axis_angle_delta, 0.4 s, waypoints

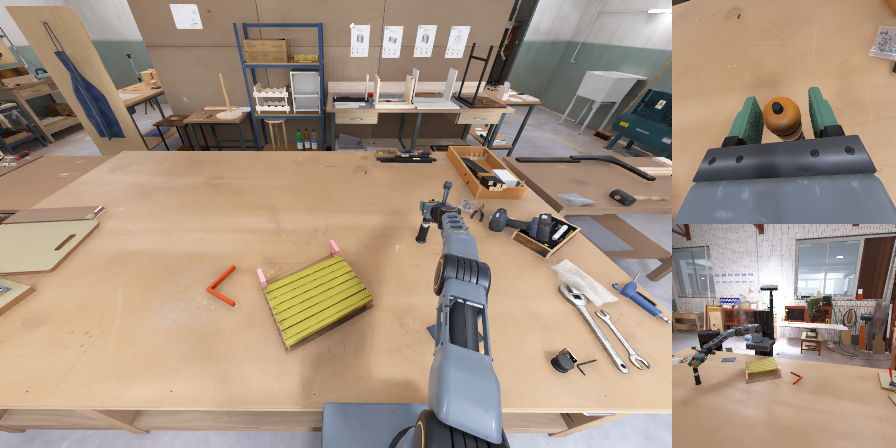R 841 -214 945, 93 -2 -38, -3 -100 0, 56. Base. Camera 25 167 1532, 76 1 -65, 1 -100 0

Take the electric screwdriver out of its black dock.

position: 0.0 0.0 0.0; rotation: -0.76 -0.27 -0.59 0.2; gripper: 1.6
base: 0.0 0.0 -0.1
